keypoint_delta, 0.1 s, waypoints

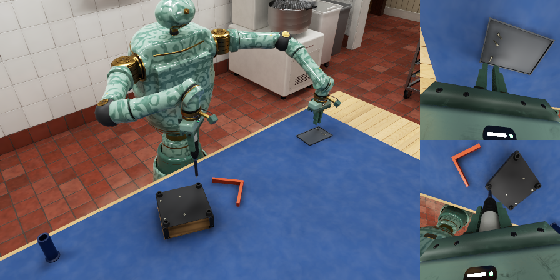R -91 737 993, 0 100 0, -31 0 -95, 30. L 485 960 1452, 0 100 0, -85 0 -53, 12. Base. Camera 1008, -3 59 81, 100 5 0

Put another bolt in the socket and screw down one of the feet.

R502521500490500471509500528 L500499499 B500499500
